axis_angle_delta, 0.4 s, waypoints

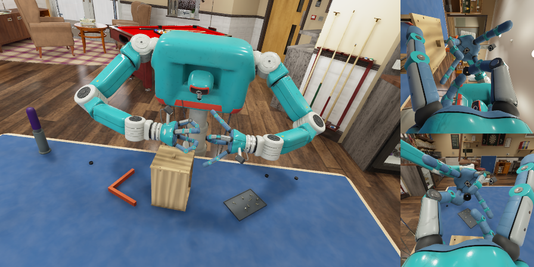R 434 28 279, 0 100 0, 71 0 -71, 23, tips 0 -19 111, 96 0 109, 0 18 111, -96 0 108. L 434 54 281, 0 -100 0, 71 0 71, 11, tips 0 12 110, 88 0 115, 0 -12 111, -92 0 112. Base. Camera 1038 39 695, -83 -1 -55, -9 99 11

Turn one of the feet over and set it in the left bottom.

right position: 0.0 0.0 0.0; rotation: 0.41 0.91 -0.03 0.1; gripper: 2.4; thumb: 0.0 0.0 0.0; index: 0.0 0.0 0.0; middle: 0.0 0.1 0.1; ring: 0.0 0.0 0.0
left position: 0.0 0.0 0.0; rotation: 0.48 -0.84 0.26 0.2; gripper: 0.8; thumb: 0.0 -0.1 -0.1; index: 0.0 0.0 0.0; middle: 0.0 0.2 -0.1; ring: -0.1 0.0 0.0
base: 0.0 0.0 0.0
